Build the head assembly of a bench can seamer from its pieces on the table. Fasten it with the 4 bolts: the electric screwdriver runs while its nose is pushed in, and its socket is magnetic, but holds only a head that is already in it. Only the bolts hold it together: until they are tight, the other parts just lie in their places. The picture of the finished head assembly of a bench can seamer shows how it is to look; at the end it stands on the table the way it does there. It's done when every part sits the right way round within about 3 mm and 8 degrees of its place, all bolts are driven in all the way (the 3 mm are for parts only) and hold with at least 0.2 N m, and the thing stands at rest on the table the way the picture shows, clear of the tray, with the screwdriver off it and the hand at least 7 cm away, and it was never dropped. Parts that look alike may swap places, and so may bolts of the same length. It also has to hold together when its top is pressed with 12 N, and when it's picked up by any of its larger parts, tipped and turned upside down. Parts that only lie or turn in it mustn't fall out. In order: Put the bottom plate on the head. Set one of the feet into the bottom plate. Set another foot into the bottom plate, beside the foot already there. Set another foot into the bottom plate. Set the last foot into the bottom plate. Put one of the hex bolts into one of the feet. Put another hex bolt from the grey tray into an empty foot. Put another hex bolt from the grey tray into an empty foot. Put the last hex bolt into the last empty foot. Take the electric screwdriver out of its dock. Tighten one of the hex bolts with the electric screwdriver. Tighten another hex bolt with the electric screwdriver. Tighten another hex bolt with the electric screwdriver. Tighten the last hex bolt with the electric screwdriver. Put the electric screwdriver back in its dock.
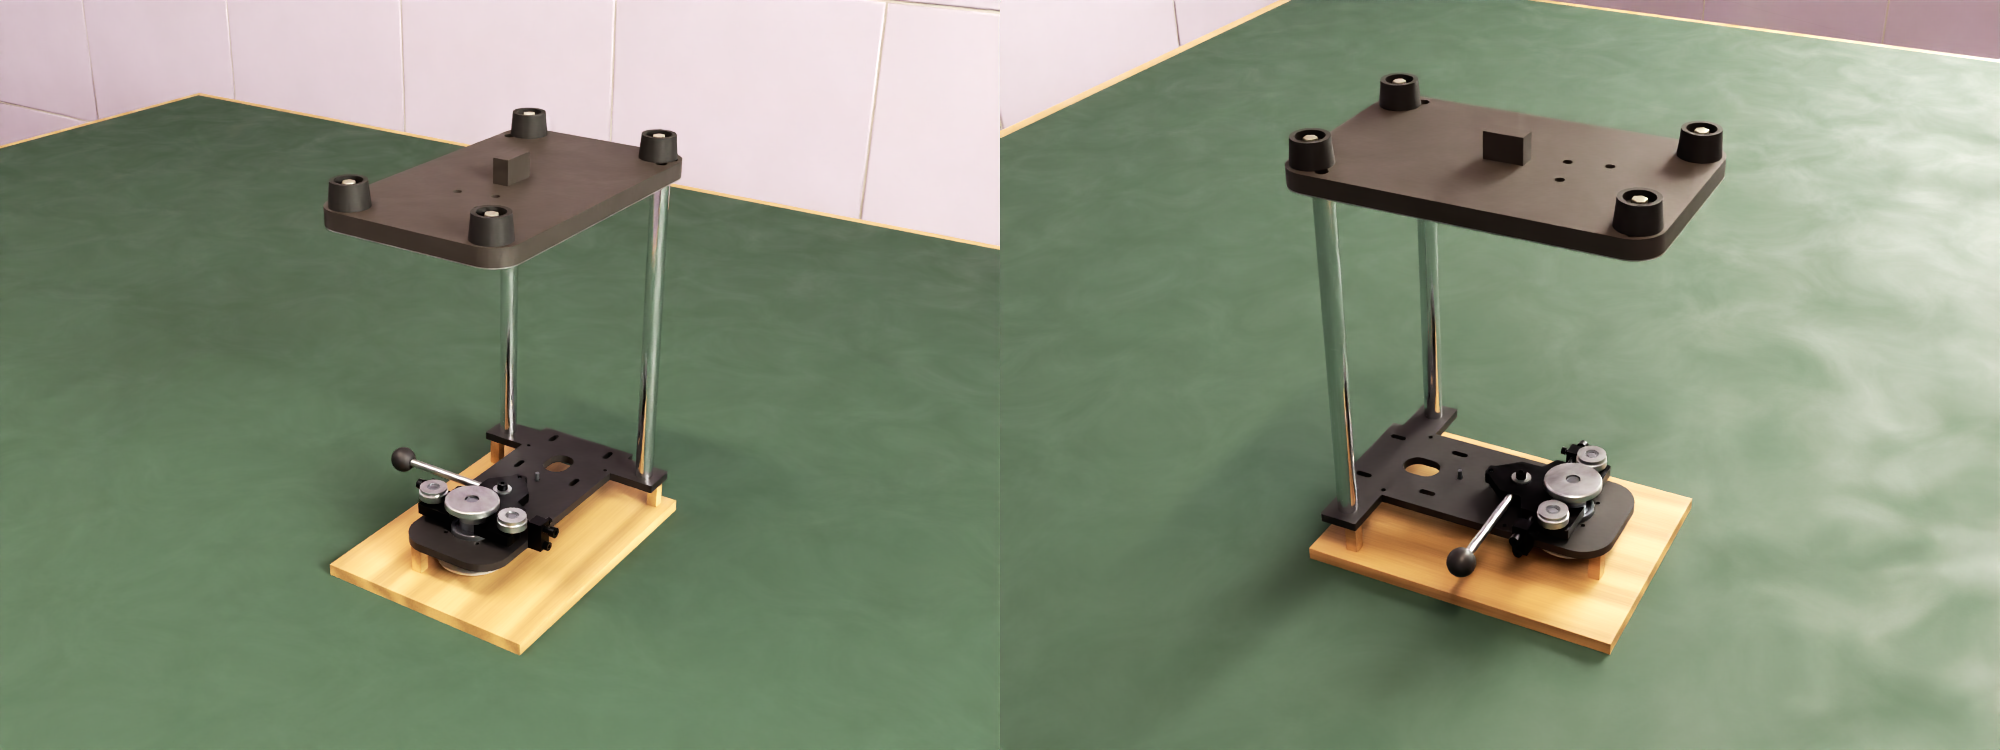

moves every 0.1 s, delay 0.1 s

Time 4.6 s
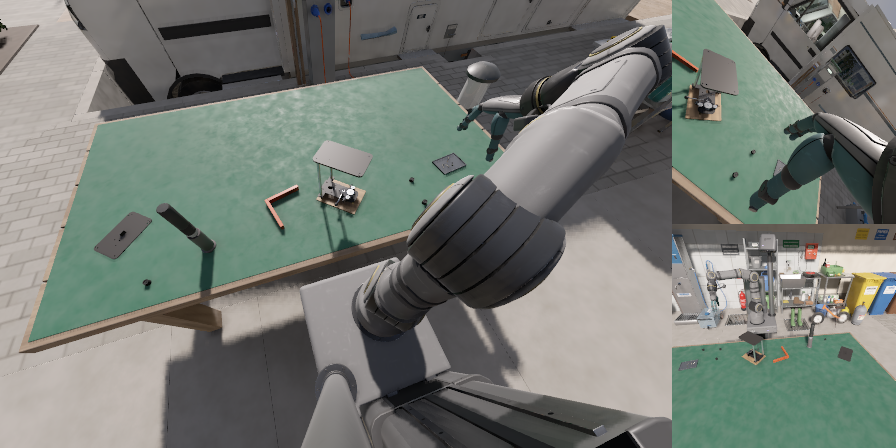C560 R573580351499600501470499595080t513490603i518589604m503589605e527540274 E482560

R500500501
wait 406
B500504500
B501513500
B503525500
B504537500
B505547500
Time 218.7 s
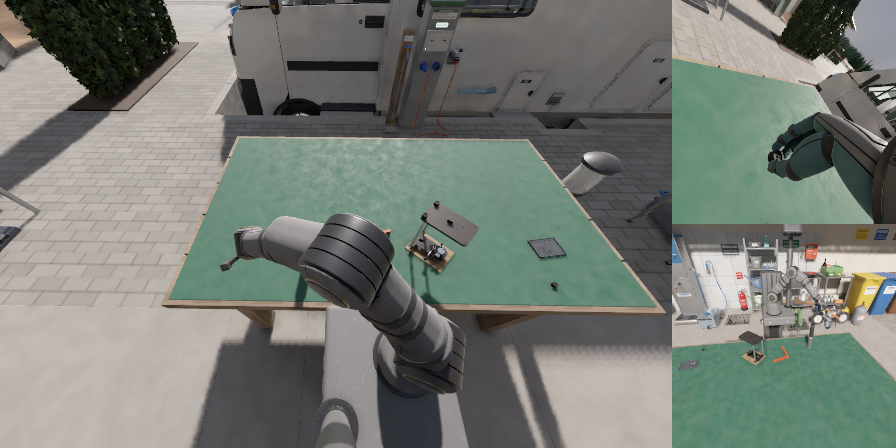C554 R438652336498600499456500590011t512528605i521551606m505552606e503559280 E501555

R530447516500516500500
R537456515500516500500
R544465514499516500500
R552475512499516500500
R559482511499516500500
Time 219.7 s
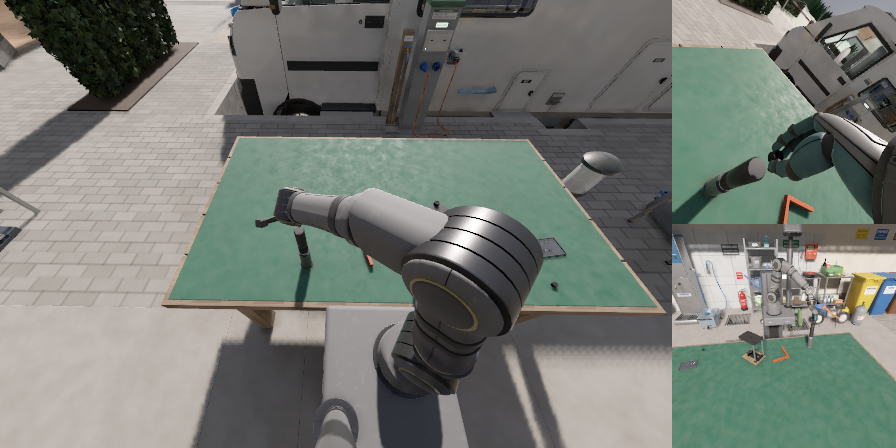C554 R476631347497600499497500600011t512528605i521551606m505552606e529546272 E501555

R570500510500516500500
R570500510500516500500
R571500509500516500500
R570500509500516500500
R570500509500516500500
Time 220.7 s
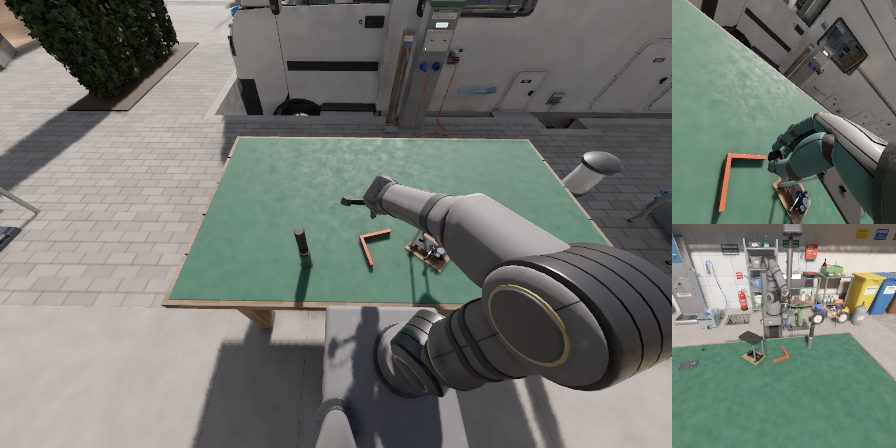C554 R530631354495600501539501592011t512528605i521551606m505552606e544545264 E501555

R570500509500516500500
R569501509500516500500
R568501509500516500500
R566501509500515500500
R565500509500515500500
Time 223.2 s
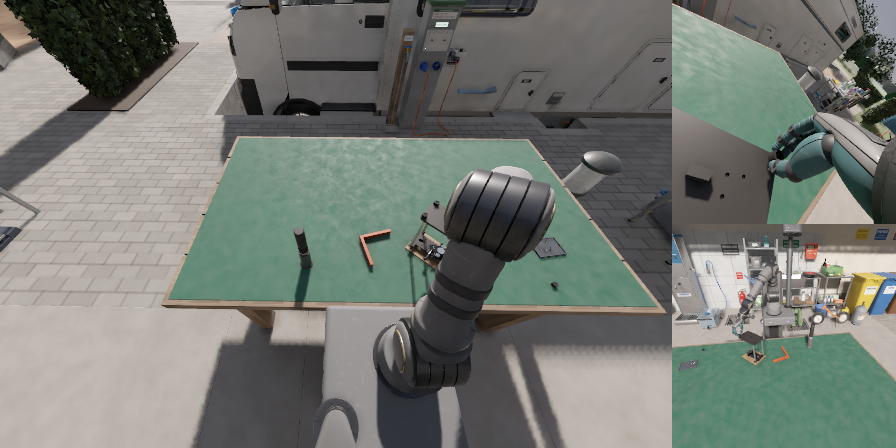C554 R611643353496600505588501548010t511528604i521550606m505552606e545551291 E501555

Rm501498499
hold
hold
Rm500498499
hold
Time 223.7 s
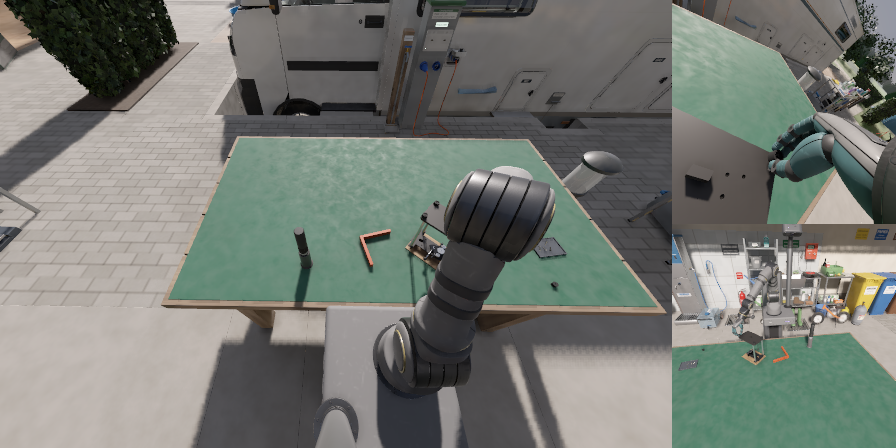C554 R611643353496600505588501548011t512528605i521550606m506552606e545551291 E501555

hold
hold
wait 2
Rt502505499
hold
hold
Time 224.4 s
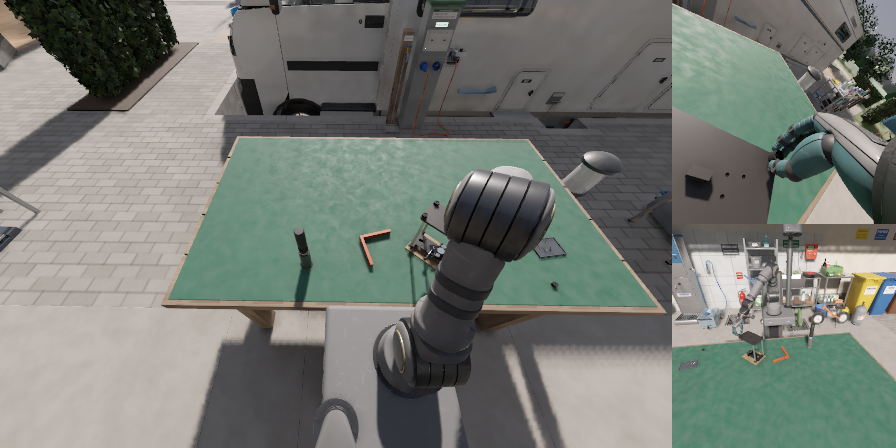C554 R611643353496600505588501548011t512528605i521550606m506552605e545551291 E501555

hold
hold
Rt500505499
hold
hold
hold
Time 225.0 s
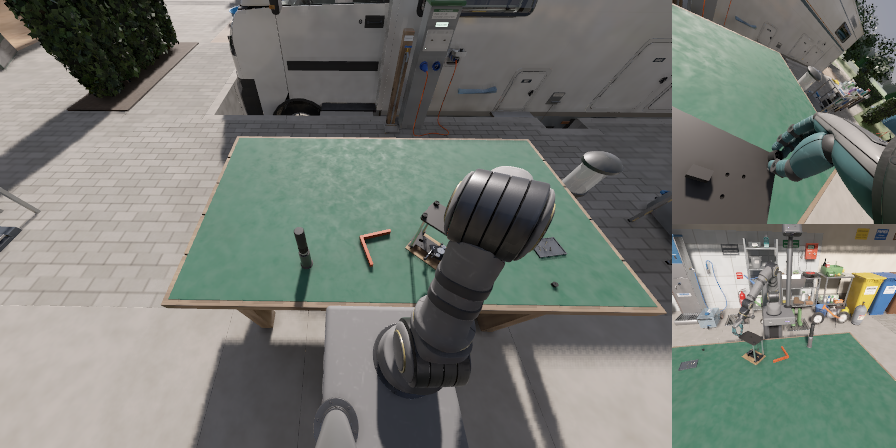C554 R611643353496600505588501548011t512527605i521550606m506552605e545551291 E501555

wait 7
Rt501505498
hold
hold
Rt501505499
hold
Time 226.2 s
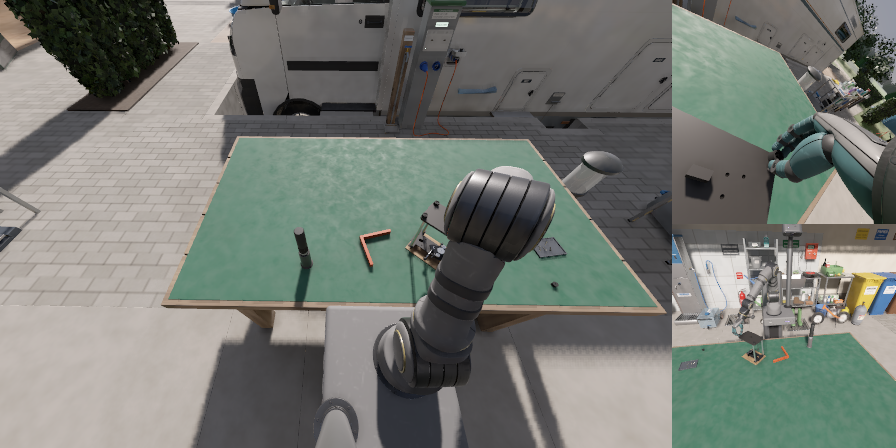C554 R611643353496600505588501548011t512528604i521550606m506552605e545551291 E501555

hold
hold
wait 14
Ri499497499
hold
hold
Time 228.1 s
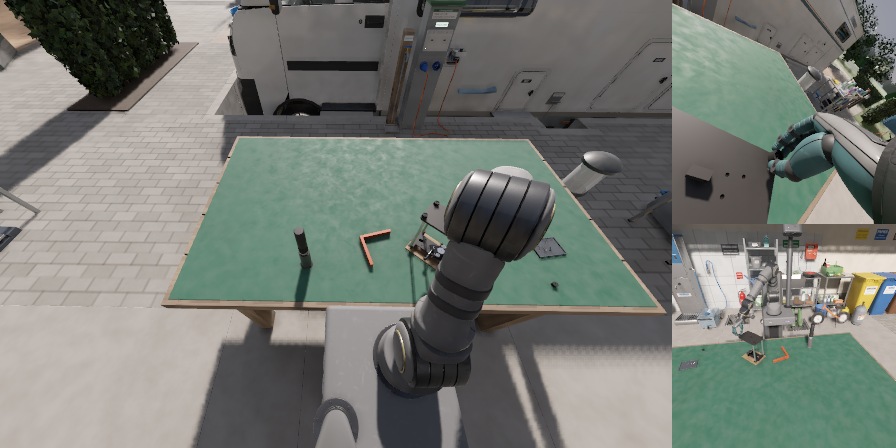C554 R611643353496600505588501548011t512528605i521550606m506552605e545551291 E501555

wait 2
R500501500499500499500
R499502500498500497500
R499504500497500496500
R499505500497500495500
R499505500497500495500
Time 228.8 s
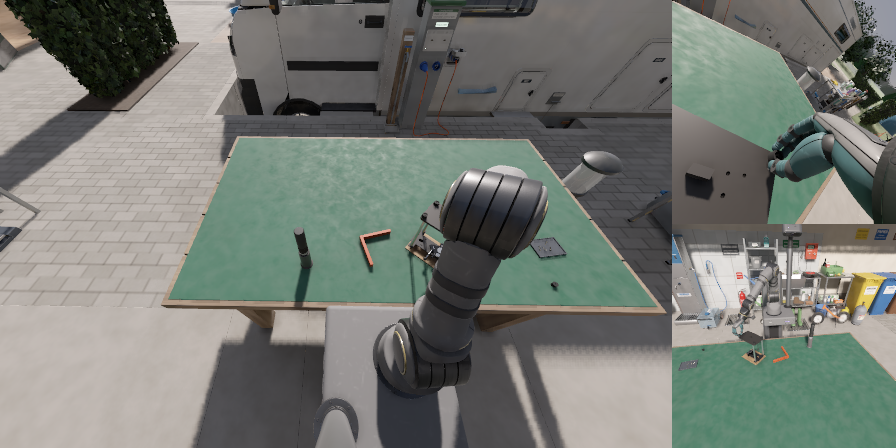C554 R611644353498600504588500548011t512528605i520550606m506552605e543552292 E501555

R499504500498500496500
hold
hold
R500501500
hold
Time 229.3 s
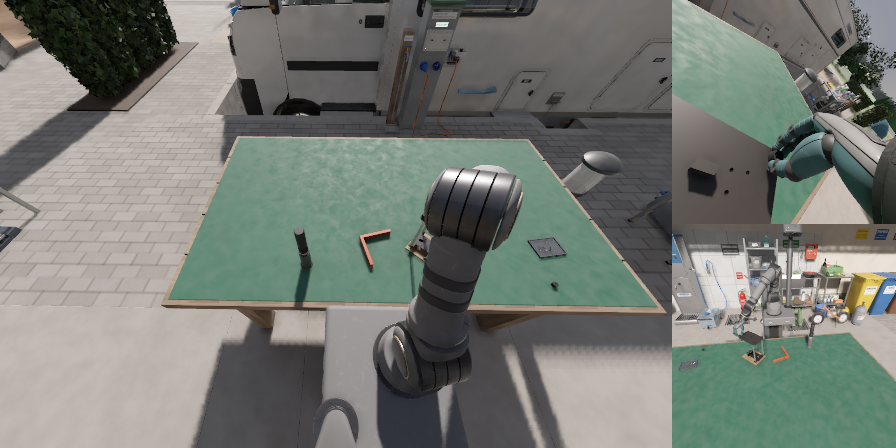C554 R611645352503600501588497548011t512528605i520550606m506552605e540553295 E501555

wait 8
Rt501503499i499498499
Rt500501500i500499500m500499500
Rt500499500i500501500m500501500
Rt500498500i500502500m500502500
Rt500498500i500502500m500503500
Rt500497500i500503500m500503500
Rt500492500i500507500m500507500
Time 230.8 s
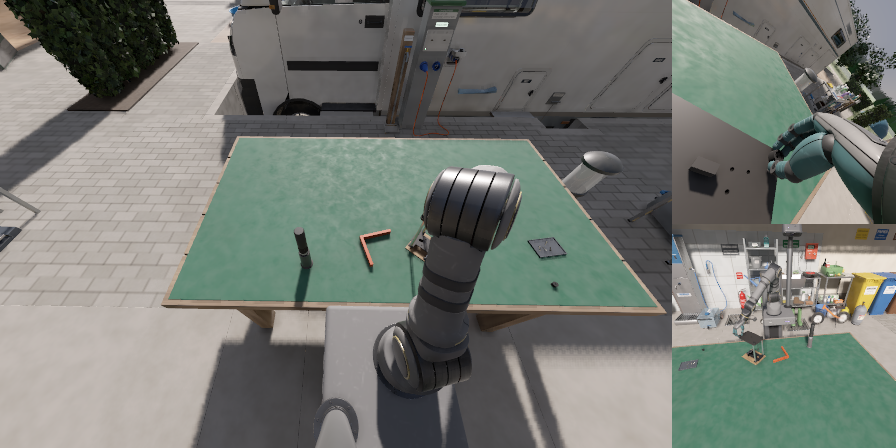C554 R610645352503600501587497548014t512526605i520553606m506554605e540553295 E501555

Rt501490500i500507500m500505500
Rt501490500
hold
hold
hold
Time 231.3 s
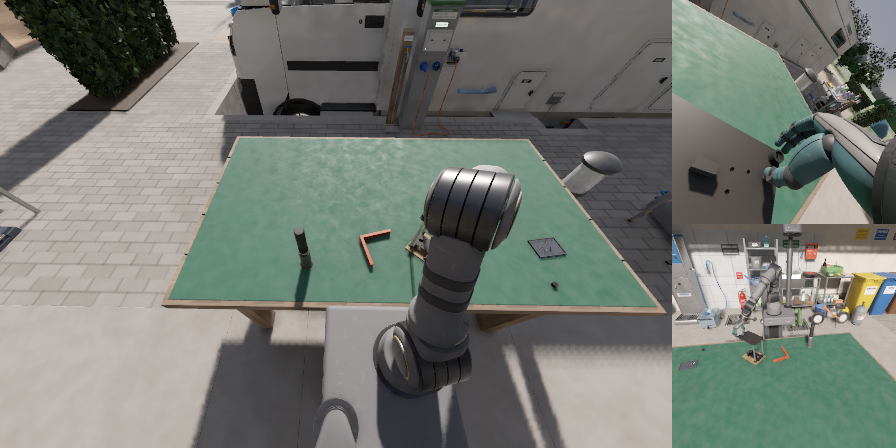C554 R610645352503600501587497548031t513516604i520560606m506559605e540553295 E501555

hold
Rt500499500
Rt500500499
Rt500501500
hold
R500498501t500502501
R500496500t500503501
R501492500
R501488498
R501483497
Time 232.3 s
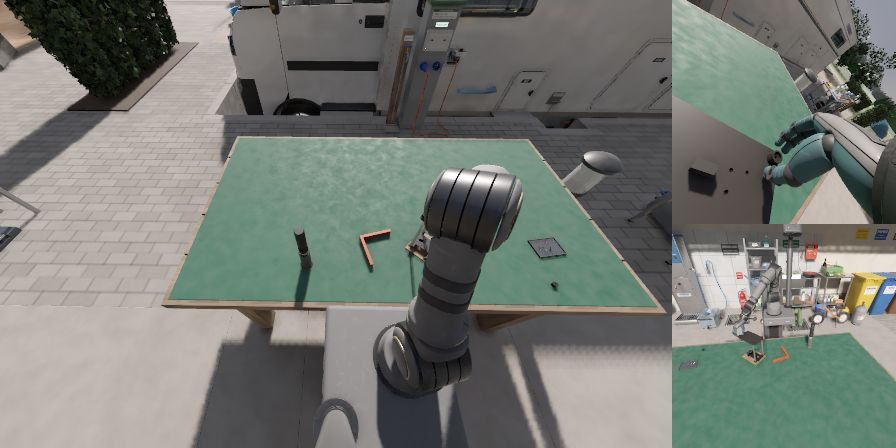C554 R610644352503600501587497548028t513519605i520560606m506559605e540553294 E501555

R501482496
R501483496
R501487495
hold
R501496498
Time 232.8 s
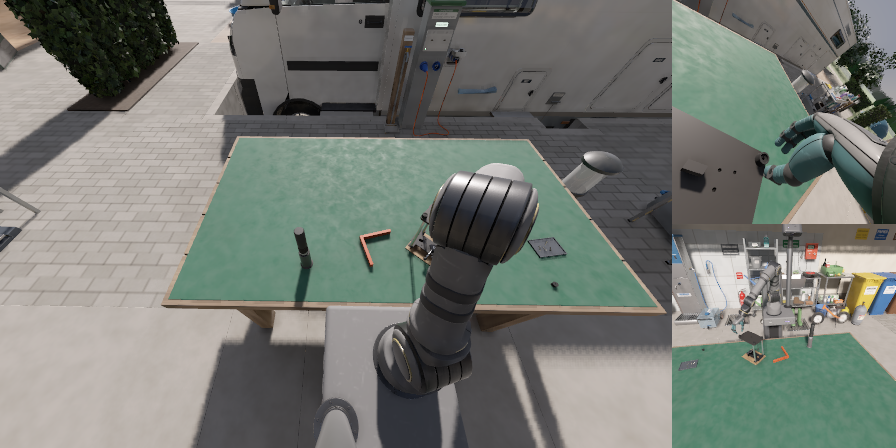C554 R611638351503600502587497548028t513519605i520560606m506559605e540550290 E501555

hold
hold
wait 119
R500498500
R500495500
R500491500
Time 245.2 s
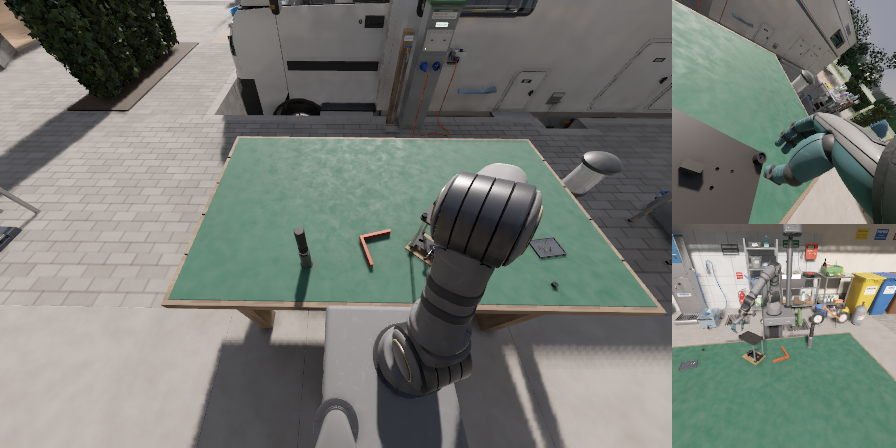C554 R611637350503600501587497548028t513519605i520560606m506559605e540550289 E501555

R500489500
R500488500
R500489501
R500492501
R501495501
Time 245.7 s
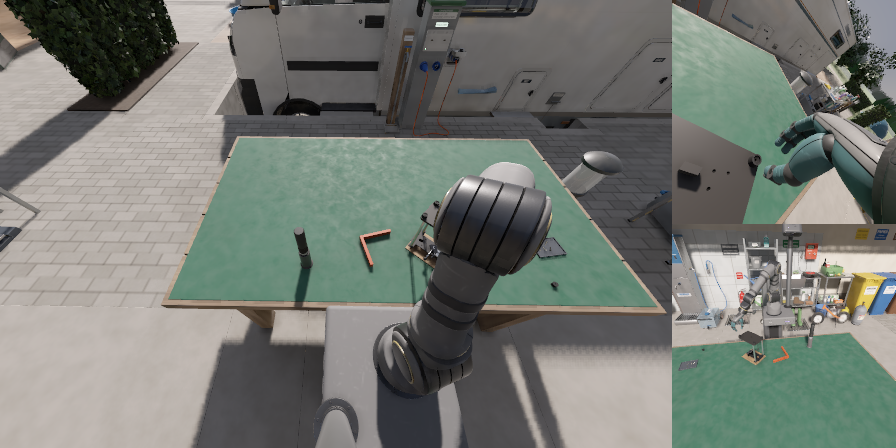C554 R610633350503600502587497548028t513519605i520560606m506559605e540549286 E501555

hold
hold
hold
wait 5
B500495500
B499487500
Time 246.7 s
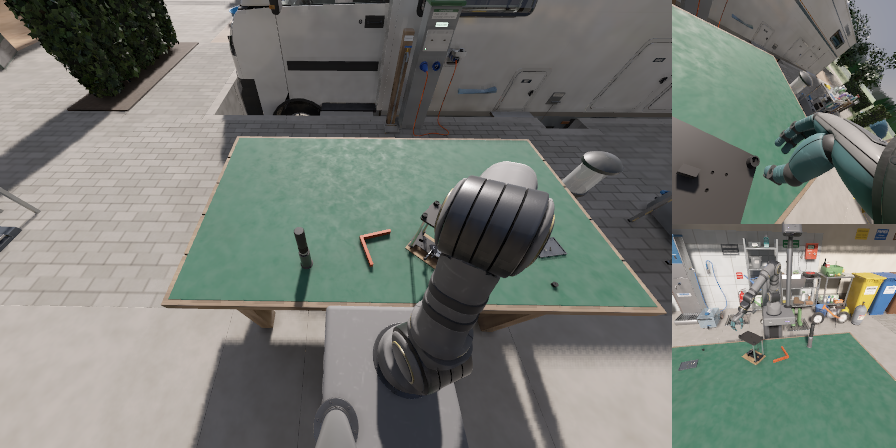C554 R611632351503600501587497548028t513519605i520560606m506559605e540549286 E501555

B498478500
B497469500
B497461500
B497454500
B496448500
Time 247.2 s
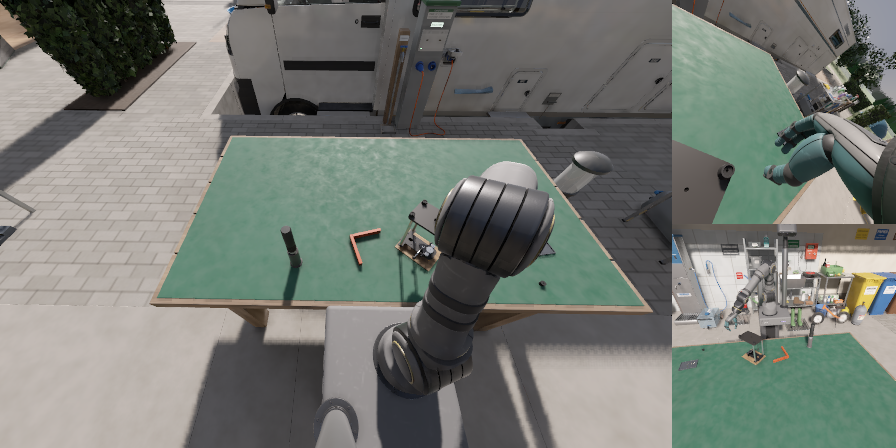C555 R615634345503600501588497548028t513519605i520560606m506559605e544550281 E501555

B495442500
B495436500
B495432501
B495429501
B494428500
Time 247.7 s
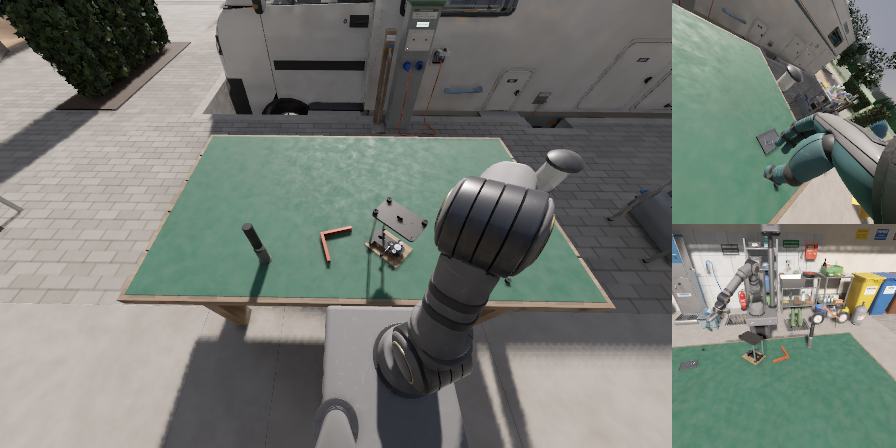C555 R614636346503600501588497548028t513519605i520560606m506559605e543552281 E501555

B494427500
B494428500
B495429500
B495432500
B495436500
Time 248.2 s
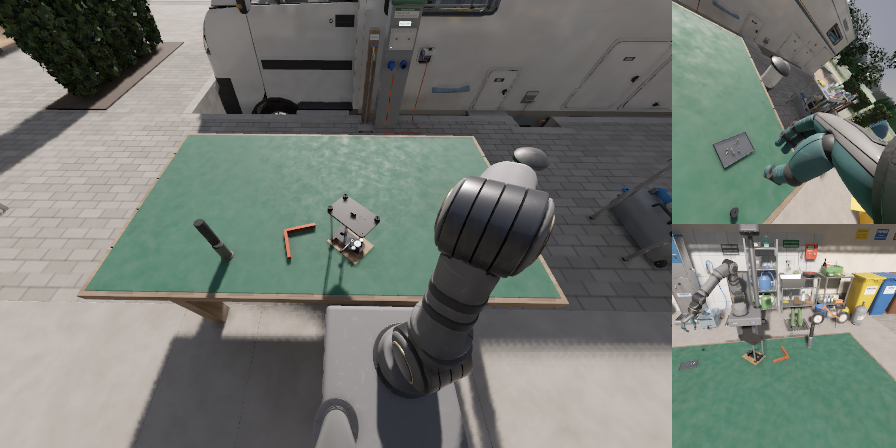C555 R615630346503600501588497548028t513519605i520560606m506559605e544547282 E501555

B495441500
B496447501
B497453501
B497460500
B497468500
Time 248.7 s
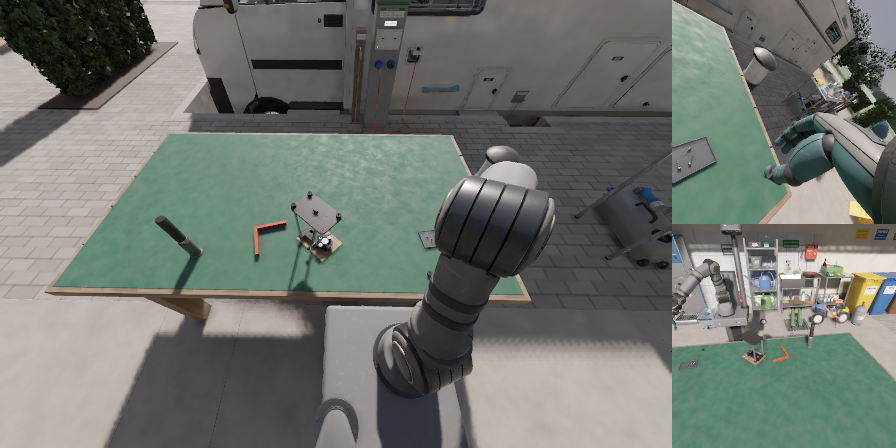C555 R614632349503600501587497549028t513519605i520560606m506559605e543549284 E501555

B498477500
B499486500
hold
hold
hold
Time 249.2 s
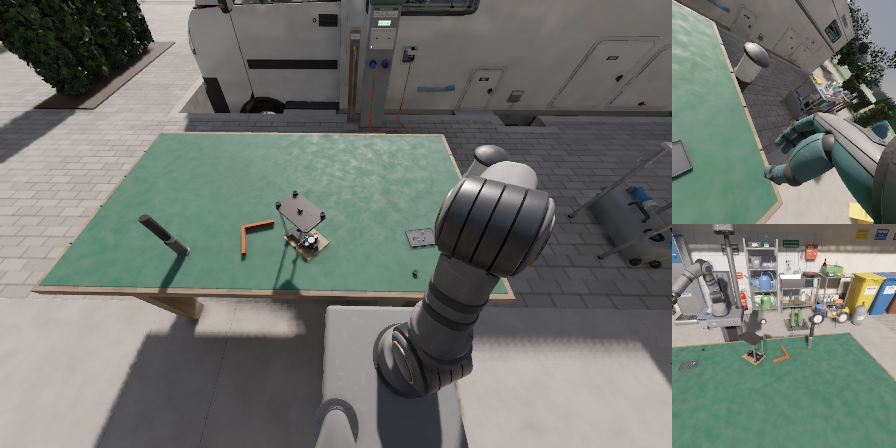C555 R609629347503600501587497549028t513519605i520560606m506559605e538546281 E501555

hold
hold
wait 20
Rt500499500
Rt500494500i499507501m499495497
Rt499483501i497518501m498484483
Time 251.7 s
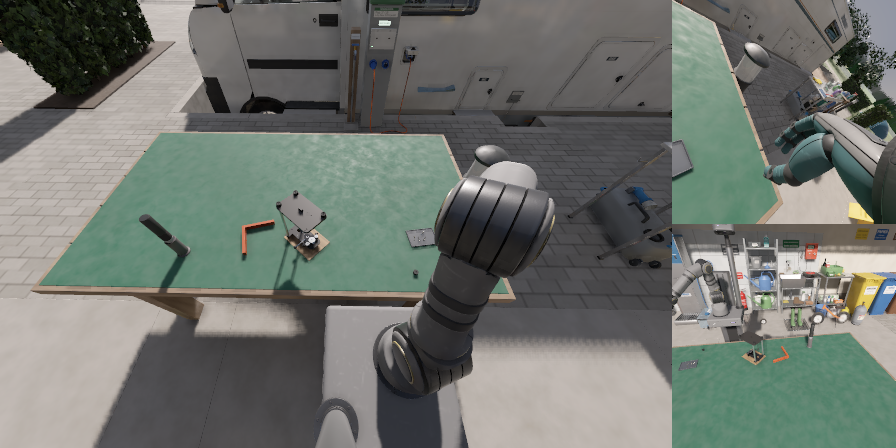C555 R609629347503600501587497549028t513519605i520560606m506559605e539546281 E501555

Rt499475499i494524499m499478468
Rt500476498i495521498m501483462
Ri495513497m501493474
Rm501498490
Rt500497499m500500496
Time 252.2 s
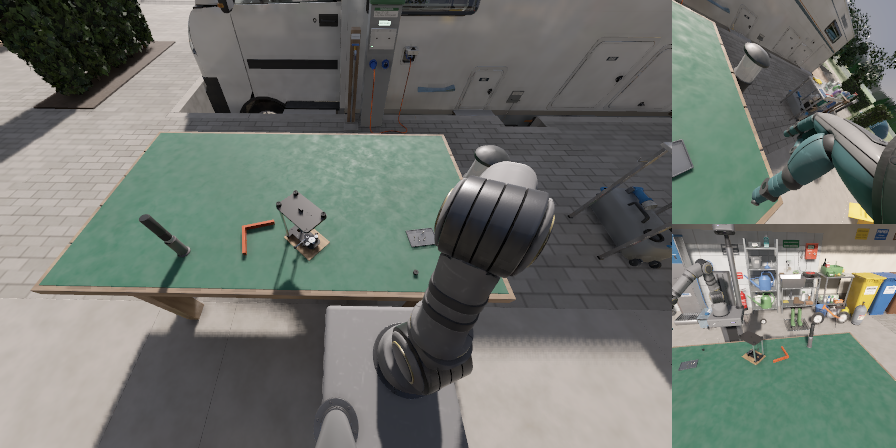C555 R609629347503600501587497549056t513493604i515587605m505537567e539546281 E501555

hold
hold
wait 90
R500496500
R500492500
R500483500
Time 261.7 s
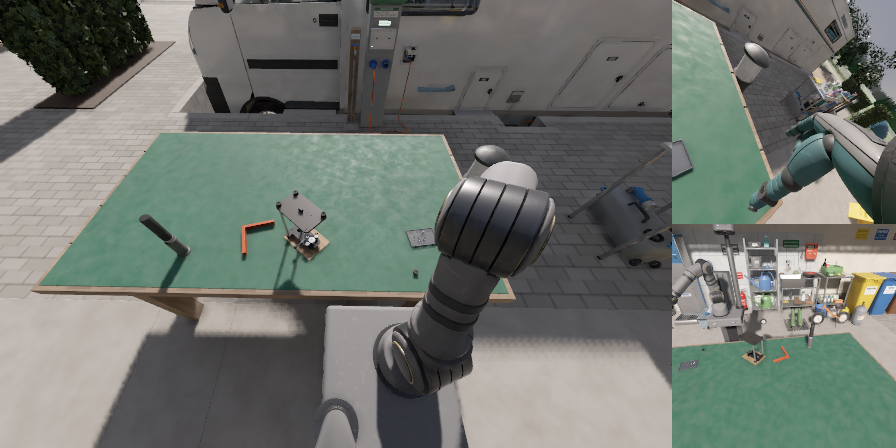C555 R609629346503600501587497549060t513490603i513589604m505537563e539546281 E501555

R500474500
R500468500
R500467501
R500472501
R501478501
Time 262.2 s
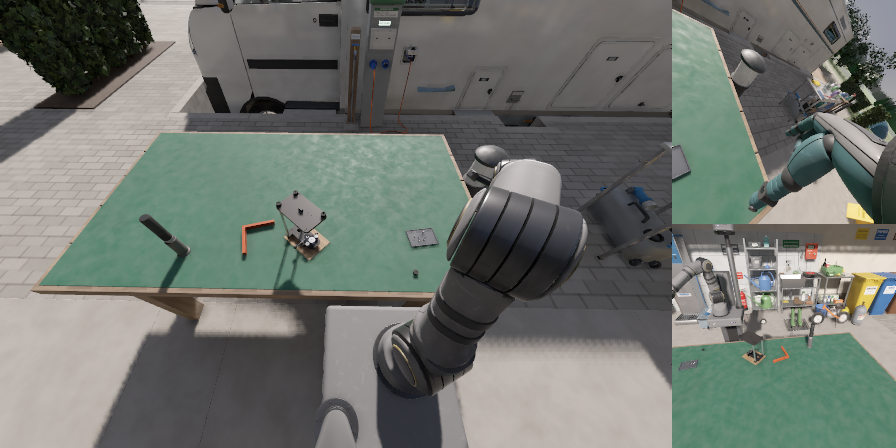C555 R609618346503600502587497549060t513490603i513589604m505537563e540544275 E501555

R501487501
R501493501
hold
hold
hold
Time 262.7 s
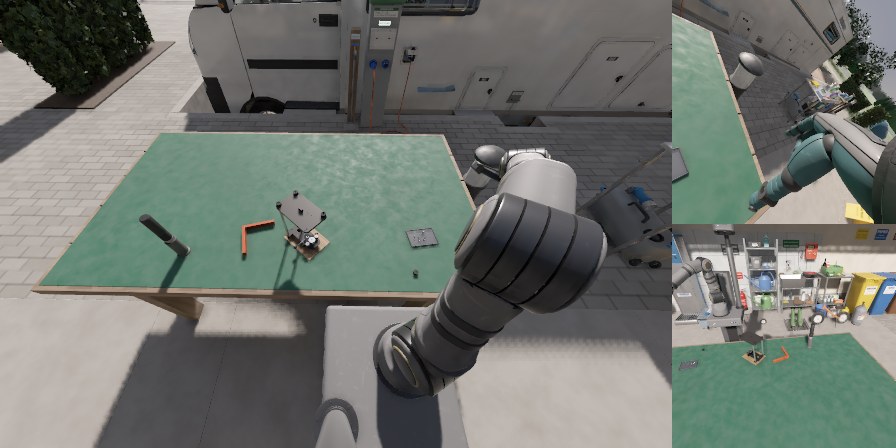C555 R609614347503600501587497549060t513490603i513589604m505537563e541543272 E501555

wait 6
R499501501497498499500
R497503501492493497500
R494506502484487494500
R490510503475481492500
R487515504466475490500
R484520504458469490500e492511532
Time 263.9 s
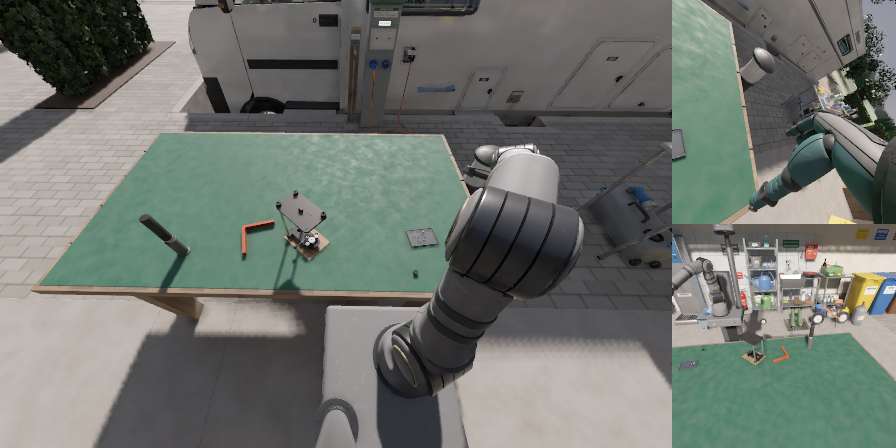C555 R608616347510598485579501561060t513490603i513589604m505537563e540544275 E501555

R482527502450463491500
R480534501443458494500e497519541
R478541499437453498500
R476547498432450504500e505529548
R475552496429448511500
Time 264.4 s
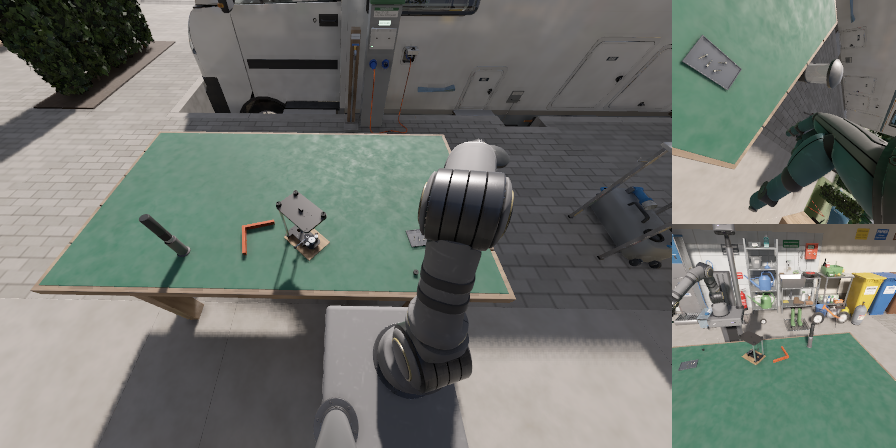C555 R601627345542566438542547578060t513490603i513589604m505537563e537550290 E501555

R474557494428448519500e516539548
R472560492428449526500e521543545
R471561490430450534500e527546541
R469560489434453541500e530548535
R468558489439457547500e532548529
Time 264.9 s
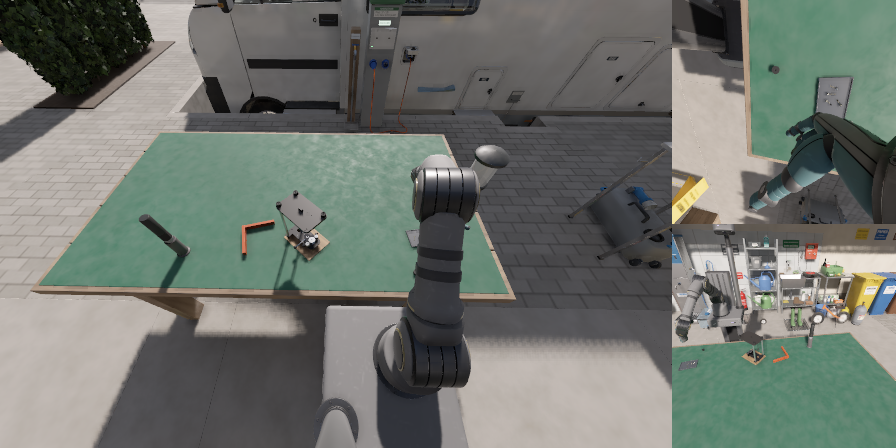C555 R592647342578519441483598509060t513490603i513589604m505537563e542565308 E501555

R467554489446461551500e533548523
R468548489453466553500e533546517
R470541490460470552500e532543511
R472534491466475550500e530539507
R476527492473480546500
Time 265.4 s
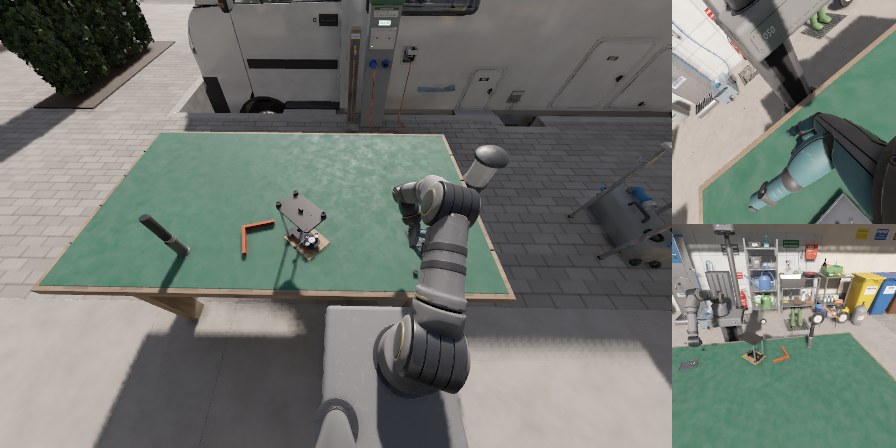C555 R579668339583543464445550433060t513490603i513589604m505537563e554583317 E501555

R479521494479484540500e522529501
R484515495484488533500
R489510497489492524500
R493506498494495515500
hold
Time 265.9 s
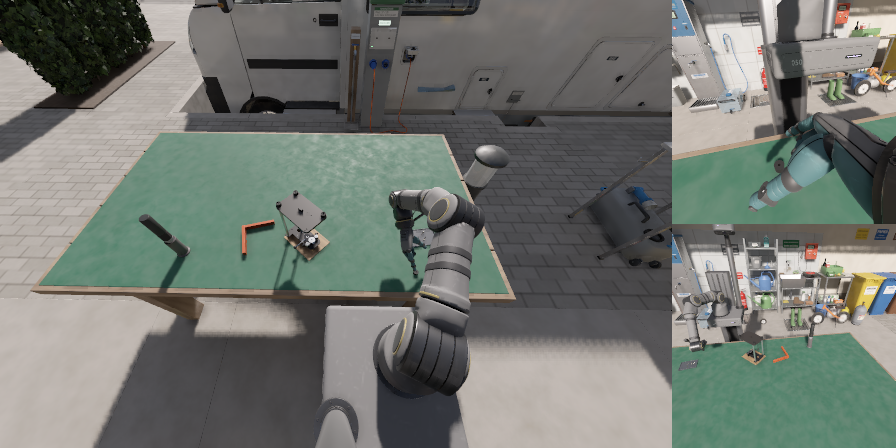C555 R572676337563569464447503415060t513490603i513589604m505537563e562594318 E501555

R499501499499499503500
hold
hold
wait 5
R500500500t500509501i500496501
Rt500515501i500490501
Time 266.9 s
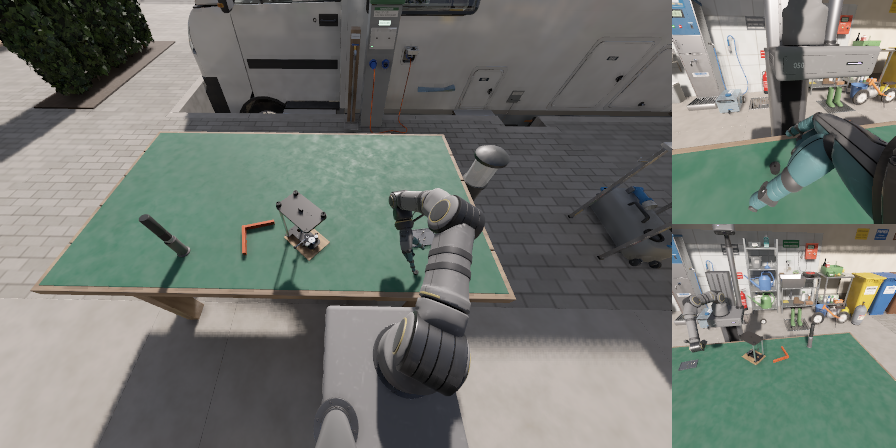C555 R571676336561571464449500414060t513490603i513589604m505537563e563595318 E501555

R500502500t500515501i500489501
R500504500t500513500i500488500
R500506500t500513500i500488500
R500508500t500513500i500487500
R500509500t500506500i500488500
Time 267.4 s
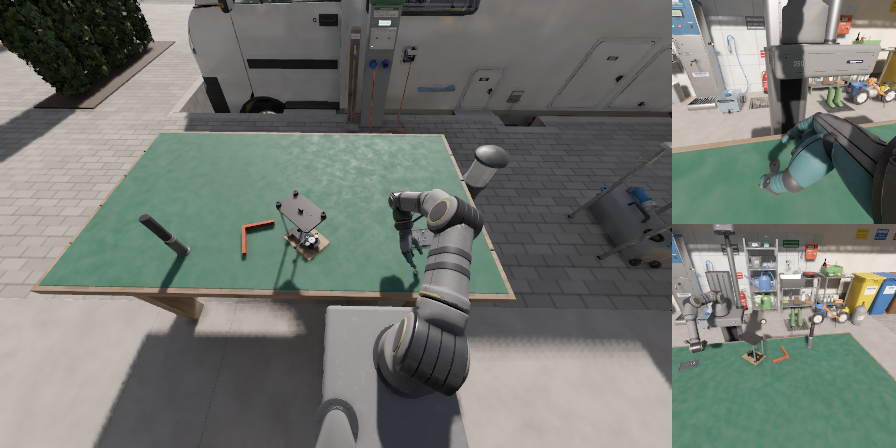C555 R571678336561571463449500414030t513511604i513571605m505537563e563596319 E501555

R500510500t500503500i500495500
R500510500t500501500i500495500
R500511499t500502500
R500511500t500501500
R500511500t501509498i501490498m500500498
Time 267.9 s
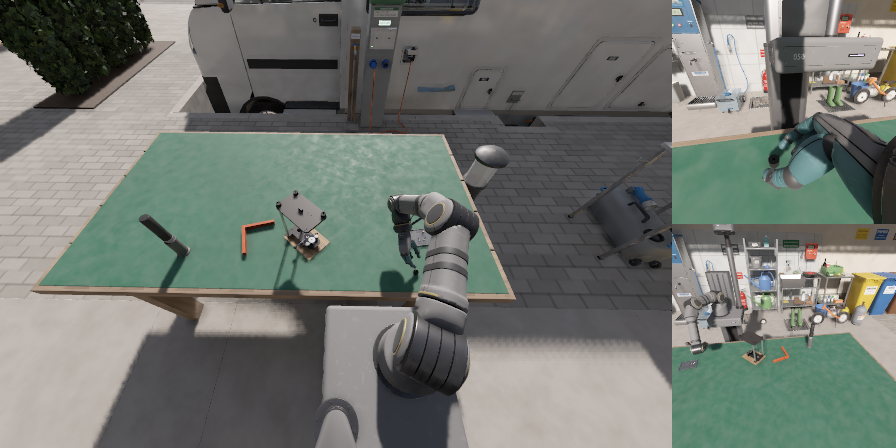C555 R571682336561571463449500414020t513516605i513561605m505536563e562599319 E501555

R500510500t501516496i501484496m500500497
R501509500t500501500i500501500m501500500
R501508501t499495501m500500501
R501506501i499510502
R500504500
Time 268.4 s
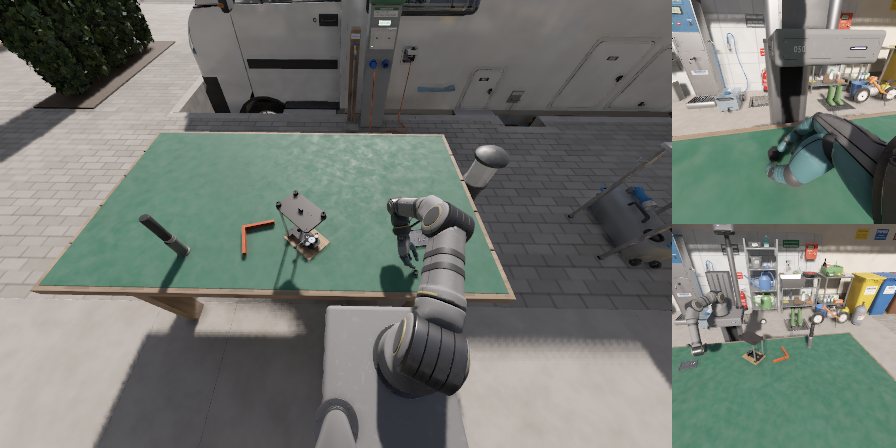C555 R571686336561571463449500414014t513521604i513558605m506536562e562602320 E501555

R500502500
hold
hold
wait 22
R500501497
R500502494
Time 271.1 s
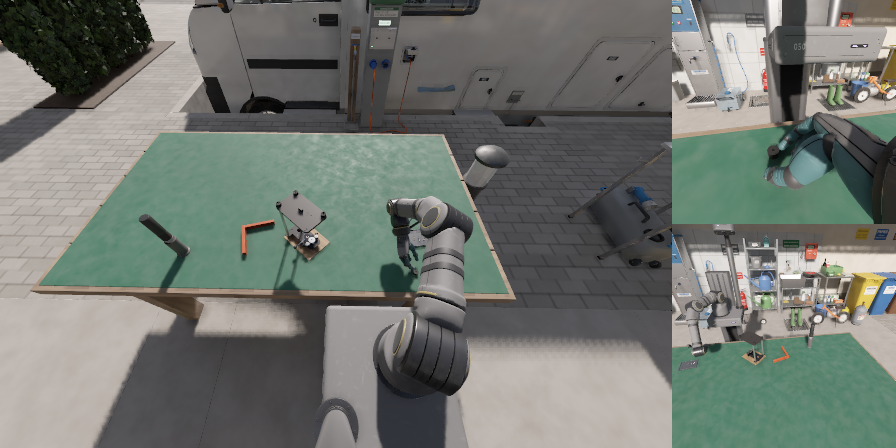C555 R571687337561571464449500414017t512518604i513560605m505536562e561603320 E501555

R500504489e507497497
R500505486
R500507486
R501508487
R502509490
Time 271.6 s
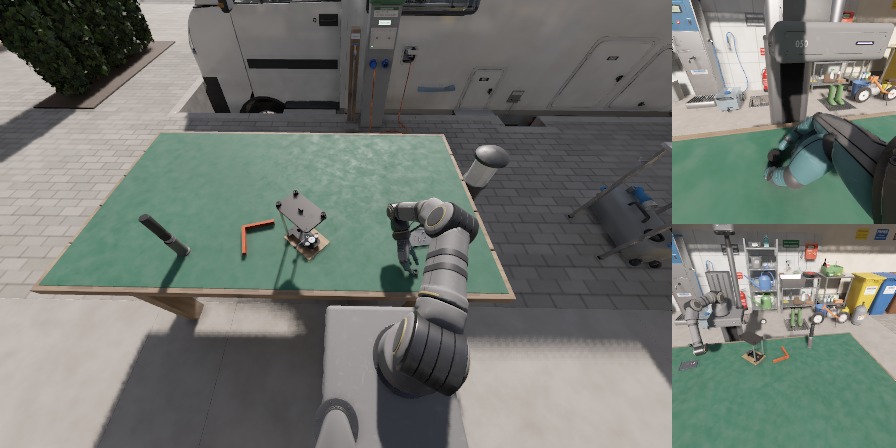C554 R575688341561571463448500414017t512518604i513560605m505536562e568601328 E501555

R502507494
R502505497
hold
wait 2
Rt500505500i500496500
hold
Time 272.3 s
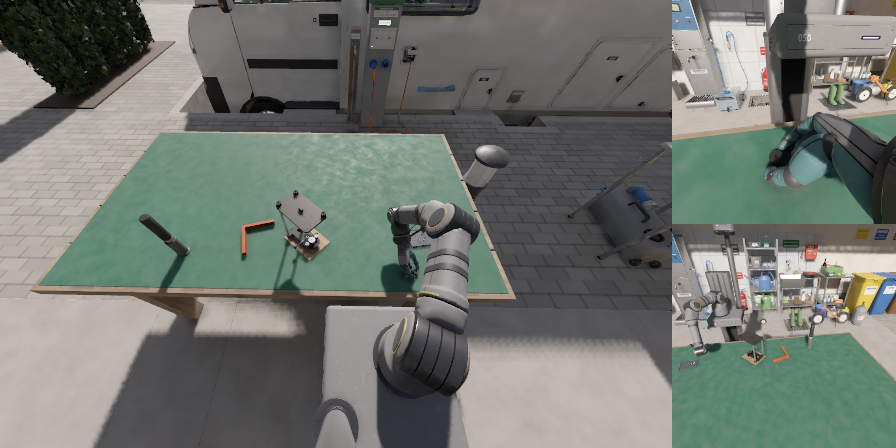C554 R576690339561571463448500414017t513518604i513560605m505536562e569602327 E501555

hold
Rt500504500i500496500
Rt500504500i500496500
Ri500496500
Rt499504500i500496500
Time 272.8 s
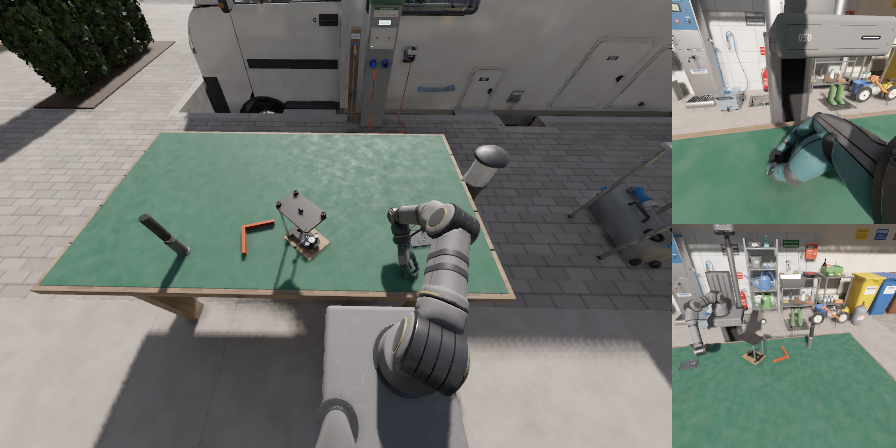C554 R576690339561571463448500414009t513524604i513554605m505536562e569602327 E501555

Rt499504500i500496500
Rt500502499i500498499
Rm500500499
R500500500500500501500i500499499m500500498
R500499500501500502500
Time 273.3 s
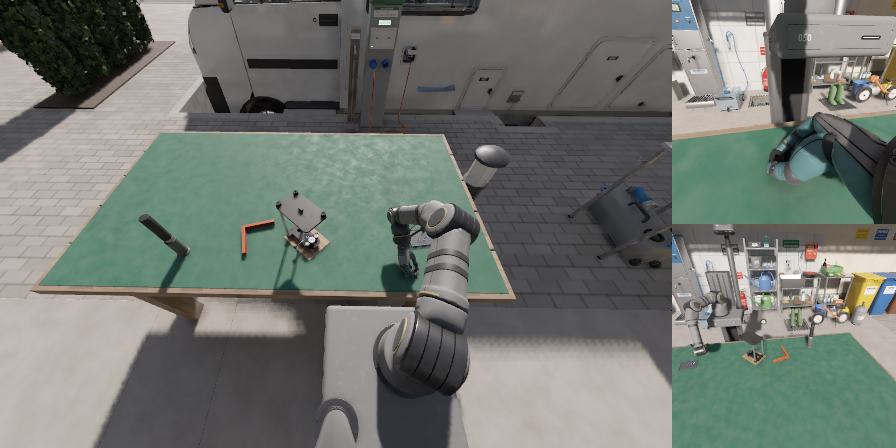C554 R576690339561571463448500414007t513525604i513553605m505537562e569602327 E501555

R501497499503500504500
R501495499504500507500m500500499
R502494499506500510500
R502494499508500513500
R502494499510500516500
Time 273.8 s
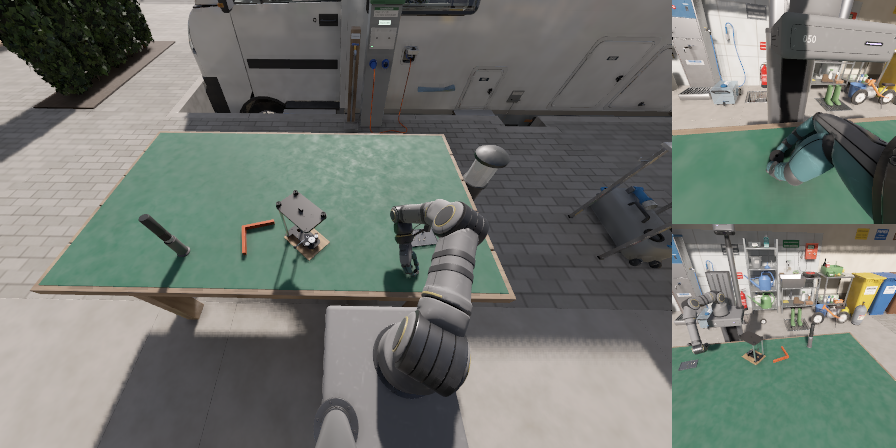C554 R576689338555577467448500414007t513525604i513553605m505537560e571599326 E501555

R503493498511500518500
R504494498512501520500
R504495498513500521500
R503496499513500522500
R503497499513500521500
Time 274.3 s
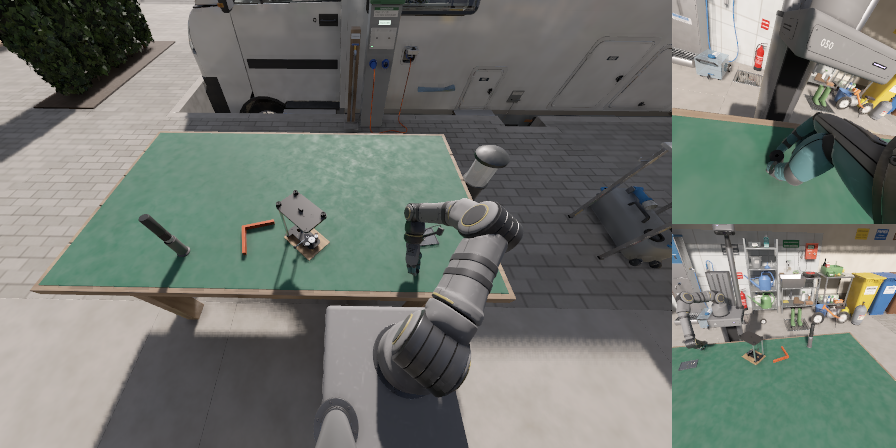C554 R576688338533592480448500415007t513525604i513553605m505537560e580590319 E501555

R503498499513500521500
R504499498513500521500
R504500498513500522500t499501500
R504499498513500522500
R504500498513500522500
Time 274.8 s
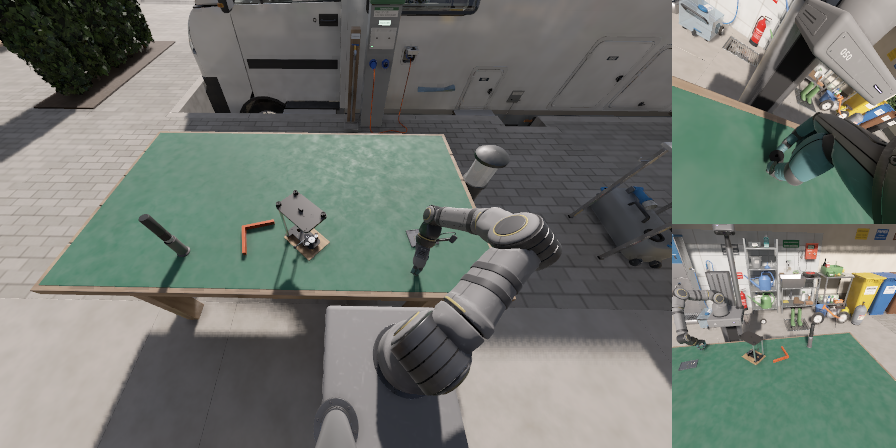C554 R577687338505600496448500414008t513525604i513553605m505537560e590587309 E501555

R504500498513500521500t500502500
R504500498513500521500
R504501498513500521500e524517468
R504502498513500522500e525524466
R503503498513501522500e524533463
